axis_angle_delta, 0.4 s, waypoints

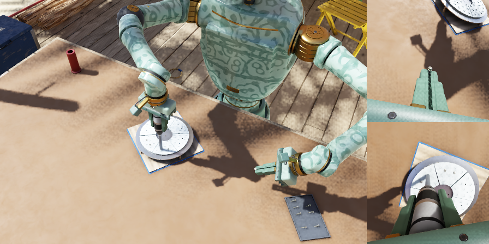R 594 -86 172, 0 1 -100, 1 -100 -1, 33. L 529 260 83, 12 -74 -66, -94 -29 15, 2. Base. Camera 1157 340 976, -57 -34 -75, -51 86 0

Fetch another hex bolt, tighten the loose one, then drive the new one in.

right position: 0.0 0.0 -0.5; rotation: 0.08 1.00 0.01 0.2; gripper: 2.3
left position: -2.9 -7.2 1.8; rotation: -0.90 -0.42 -0.13 18.2; gripper: 0.3
